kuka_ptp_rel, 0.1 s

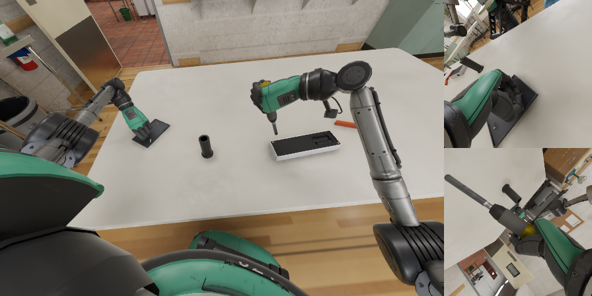R joints 47 14 -31 100 77 -72 -140, 542 81 229, 67 71 -22, -72 56 -41, 0, tips 36 65 102, 20 36 71, 5 35 70, -9 31 65, -22 31 61. L joints 55 51 -29 34 76 -115 -147, 415 528 0, -1 -3 -100, 53 85 -3, 0, tips 18 -39 106, 19 -52 108, 7 -43 71, -10 -41 63, -22 -39 57. Torso joints 218. Base. Head 20 46. Camera 141 28 498, 53 24 -81, 34 -94 -5

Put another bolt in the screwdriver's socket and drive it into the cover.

R: PTP_REL {A1 -0.07, A2 0.00, A3 -0.01, A4 -0.06, A5 0.00, A6 0.04, A7 -0.09}
L: PTP_REL {A1 -0.16, A2 0.72, A3 -0.61, A4 1.17, A5 1.27, A6 -0.23, A7 0.81}
